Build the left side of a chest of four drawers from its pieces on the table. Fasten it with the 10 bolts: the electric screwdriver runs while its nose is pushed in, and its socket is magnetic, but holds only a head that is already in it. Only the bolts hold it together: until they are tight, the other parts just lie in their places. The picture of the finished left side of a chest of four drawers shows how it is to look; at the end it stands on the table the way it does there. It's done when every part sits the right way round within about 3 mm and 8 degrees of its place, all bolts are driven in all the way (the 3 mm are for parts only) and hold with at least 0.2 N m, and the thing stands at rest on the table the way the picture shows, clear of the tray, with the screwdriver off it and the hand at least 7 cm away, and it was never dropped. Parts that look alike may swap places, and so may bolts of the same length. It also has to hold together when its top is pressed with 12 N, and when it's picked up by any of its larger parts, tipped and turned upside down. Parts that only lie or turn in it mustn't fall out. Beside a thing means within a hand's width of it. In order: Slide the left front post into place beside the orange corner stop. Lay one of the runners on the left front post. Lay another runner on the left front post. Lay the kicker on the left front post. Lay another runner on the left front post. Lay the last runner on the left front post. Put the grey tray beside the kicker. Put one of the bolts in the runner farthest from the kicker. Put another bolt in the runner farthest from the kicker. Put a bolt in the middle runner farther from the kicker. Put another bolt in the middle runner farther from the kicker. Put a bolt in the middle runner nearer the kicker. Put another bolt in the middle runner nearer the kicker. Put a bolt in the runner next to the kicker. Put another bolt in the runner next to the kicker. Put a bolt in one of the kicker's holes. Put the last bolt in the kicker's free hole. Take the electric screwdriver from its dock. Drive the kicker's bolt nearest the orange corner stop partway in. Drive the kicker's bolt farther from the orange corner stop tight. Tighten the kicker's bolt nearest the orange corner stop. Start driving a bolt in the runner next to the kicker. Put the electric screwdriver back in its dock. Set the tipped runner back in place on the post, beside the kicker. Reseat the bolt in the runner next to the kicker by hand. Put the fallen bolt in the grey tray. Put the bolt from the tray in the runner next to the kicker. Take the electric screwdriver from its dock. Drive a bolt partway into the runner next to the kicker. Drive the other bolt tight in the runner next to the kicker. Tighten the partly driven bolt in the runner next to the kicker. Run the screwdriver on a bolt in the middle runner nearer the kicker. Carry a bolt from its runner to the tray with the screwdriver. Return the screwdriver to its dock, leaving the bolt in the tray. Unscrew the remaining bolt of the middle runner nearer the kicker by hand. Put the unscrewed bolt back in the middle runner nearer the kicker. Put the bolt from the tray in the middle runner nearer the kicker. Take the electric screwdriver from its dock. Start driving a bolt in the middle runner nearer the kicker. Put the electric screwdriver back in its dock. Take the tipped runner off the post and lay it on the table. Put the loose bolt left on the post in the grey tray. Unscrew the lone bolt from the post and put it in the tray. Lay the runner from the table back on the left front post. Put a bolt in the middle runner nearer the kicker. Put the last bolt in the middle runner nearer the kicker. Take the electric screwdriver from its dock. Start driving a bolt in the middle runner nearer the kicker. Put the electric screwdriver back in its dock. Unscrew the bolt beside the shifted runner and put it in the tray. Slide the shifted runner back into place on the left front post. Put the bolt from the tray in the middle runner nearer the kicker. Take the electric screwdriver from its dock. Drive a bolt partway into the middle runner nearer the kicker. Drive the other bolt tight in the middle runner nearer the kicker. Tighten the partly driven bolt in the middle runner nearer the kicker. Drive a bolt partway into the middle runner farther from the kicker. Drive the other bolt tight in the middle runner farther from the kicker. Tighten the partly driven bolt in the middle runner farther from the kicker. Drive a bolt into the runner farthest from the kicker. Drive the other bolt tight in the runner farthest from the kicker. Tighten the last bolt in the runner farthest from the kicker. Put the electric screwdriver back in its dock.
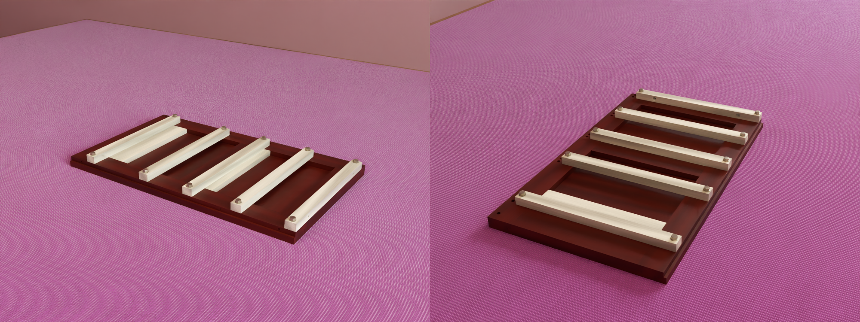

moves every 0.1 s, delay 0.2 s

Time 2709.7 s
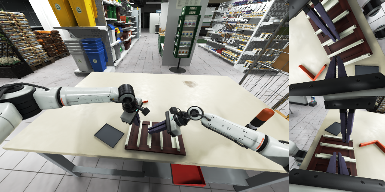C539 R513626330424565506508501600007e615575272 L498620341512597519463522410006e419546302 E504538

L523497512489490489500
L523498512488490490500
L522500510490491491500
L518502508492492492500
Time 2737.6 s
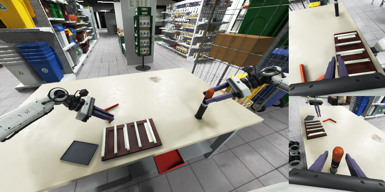C538 R589591363427565521528501596071e627545275 L453608342565574517527499404011e386559258 E484538

hold
R500500500
R500500500500500500460
R500500500500500500460
R500500500500500500460
hold
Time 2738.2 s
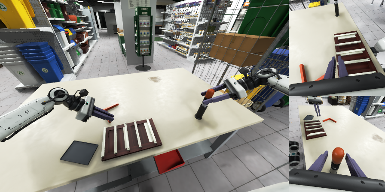C538 R587593364427565521528500596071e627546275 L453608342565574517527499404011e386559258 E484538

R500500500500500500460
R500500500500500500461
R500500500
hold
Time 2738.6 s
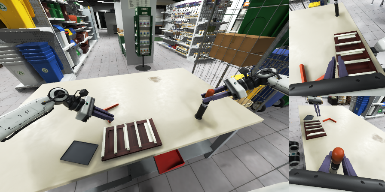C538 R587593364427565521528500596036e627546275 L453608342565574517527499404011e386559258 E484538

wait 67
E504500
E521500
E541500
E550500
E539500
hold
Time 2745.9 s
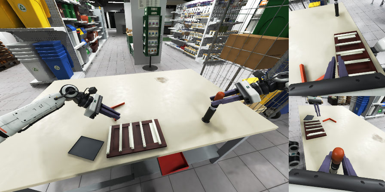C539 R600596358428565525533500594036e635549267 L464611342565574514522499402011e394562262 E490538

hold
hold
hold
hold
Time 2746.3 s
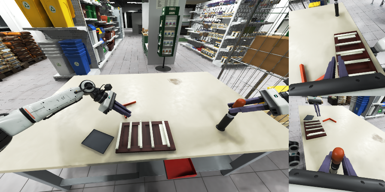C538 R615595343432565536547500588036e636548248 L479610349567574504507499400011e397561280 E496538

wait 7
R500499500
R500496500
R500492500
R500483500
R500475499
R501468500
R501464500
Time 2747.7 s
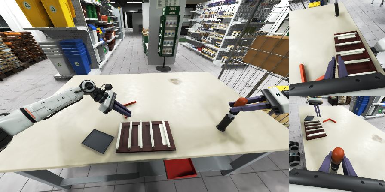C538 R615591343432565536547501588036e636547248 L479610349567574503506499400011e397560280 E496538

R500463500
R500463499
R500466500
R499470501 L501500499500500500503
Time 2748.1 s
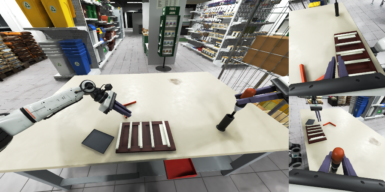C538 R615577343433565536547501588036e636545249 L479610349567574503506499400011e397560280 E496538

R498474500 L505503494500500499500
R495477500 L511507487500500498500
R484483501500499500500 L518513479500500497500
R469490501500498500500e501497497 L524517474500500496495
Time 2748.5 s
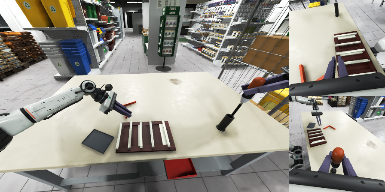C538 R615564343433565536547501588036e635544252 L480610348567574503506499400011e396561280 E496538

R456498502500497501500 L528519470500500496500
R450504502 L529518470500500496500
R447508503500498501500 L522517477500500496504
R447508503501497500500 L514515485500500497500
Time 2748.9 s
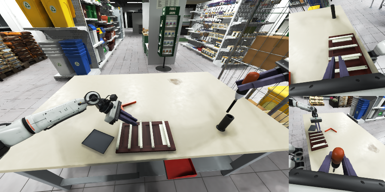C538 R603560343432565534545501589036e635543252 L490618337571571503506498400014e394566276 E496538

R447508503501497500500 L507514492
R447508503500497501500e496504511 L503512496
R447508503500497501500 L500508500
R447508504 L499506500
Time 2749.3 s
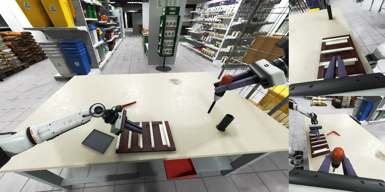C538 R580564345431565532542500591036e635545254 L497625330573568504506498400008e395571274 E496538

R446508504500498501500 L499507499
R446508503500497501500
R447508503500497500500e487506525 L498508499
R448508503500497500500
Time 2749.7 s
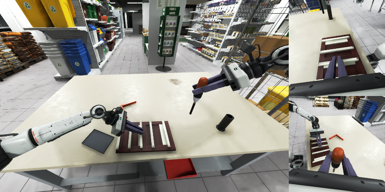C538 R556568346429564529539501592036e631548262 L497625330574567504506499400008e395572274 E496538

R447508503500497501500
R447509503500498501500
R448509503500498500500
R448508503500498500500
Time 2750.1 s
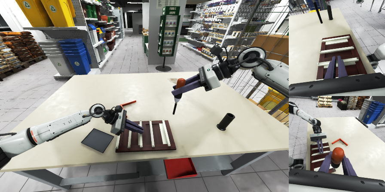C537 R533567349428564526534501594036e623547274 L497621331574567504506499400008e394569275 E496538

R448508503500498501500
R448508503501497501500
R450509503
R454509503500498500500
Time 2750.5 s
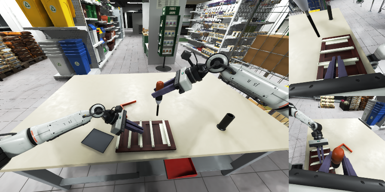C537 R509572350426564523531501595036e612550286 L497621331574567504506499400008e394570275 E496538

R468512502
R482514502
R493515502
R498513501
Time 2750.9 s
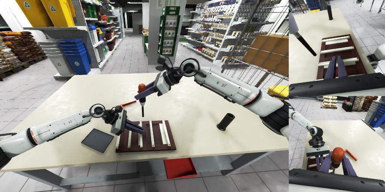C537 R490576351426564521528501596036e599552295 L497621331575567504506499400008e394570275 E496538

R499509500
R500504500
R500501500
R501501500
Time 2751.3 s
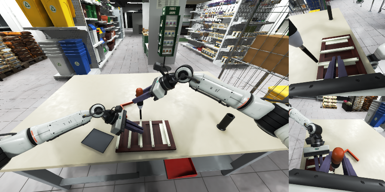C537 R488582351426563521528501596036e598555295 L497621331574567504506499400008e394570275 E496538

R501501500
hold
hold
hold
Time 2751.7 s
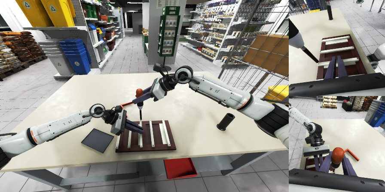C537 R488583351426563521528501596036e598555295 L497621331574567504506499400008e394570275 E496538

hold
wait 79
R500500501
R500501500500499501500
R500502500501499501500
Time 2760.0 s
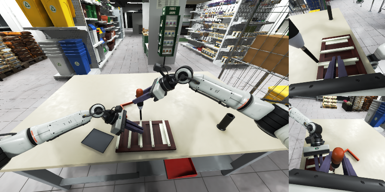C537 R488582351426563521528501596036e598555295 L497621331574567504506499400008e394570275 E496538

R500503501
R499503501
hold
R500501500
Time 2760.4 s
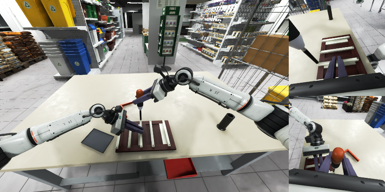C537 R488584351425563521527500596036e598556295 L497621331574567504506499400008e394570275 E496538

hold
R501501500
hold
hold
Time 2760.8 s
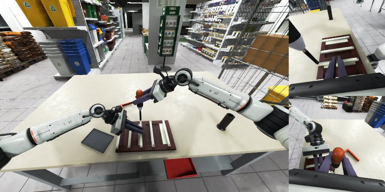C537 R488584351425563521527500596036e598557295 L497621331574567504506499400008e394570275 E496538

hold
hold
hold
hold
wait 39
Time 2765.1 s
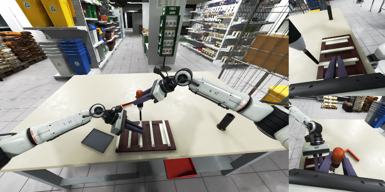C537 R488584351425563521527500596036e598557295 L497621331574567504506499400008e394570275 E496538

hold
hold
hold
hold
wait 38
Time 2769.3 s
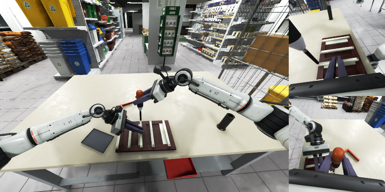C537 R488584351425563521527500596036e598557295 L497621331574567504506499400008e394570275 E496538

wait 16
R500500501
R500501501
hold
R500501500
hold
hold
R499501501
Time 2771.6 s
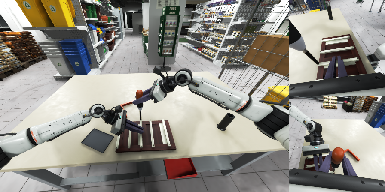C537 R488585351425563521527500596036e598557295 L497621331574567504506499400008e394570275 E496538

R499501500
hold
R500501500
R501501500
hold
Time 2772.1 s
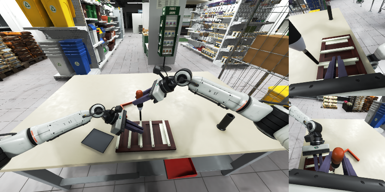C537 R488585351425563521527500596036e598557295 L497621331574567504506499400008e394570275 E496538

R501501501
hold
hold
R500501502
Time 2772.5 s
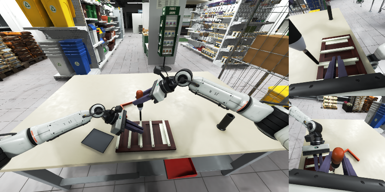C537 R488585351425562521527500596036e598557295 L497621331574567504506499400008e394570275 E496538

R499501502
R498501501
R498501500
R499501499
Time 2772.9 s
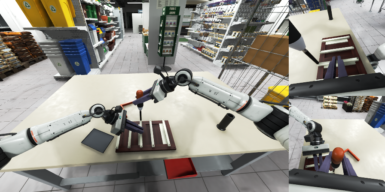C537 R488585351425563521527501596036e598557295 L497621331574567504506499400008e394570275 E496538

hold
R500501499
R501501499
R501501500
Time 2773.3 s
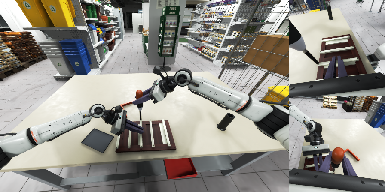C537 R488585351425563522527500596036e598557295 L497621331574567504506499400008e394570275 E496538

R501501502
R500500503
hold
hold
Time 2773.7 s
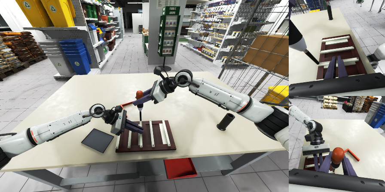C537 R488585351425562521527500596036e599557294 L497621331574567504506499400008e394570275 E496538

R499500500
hold
hold
hold
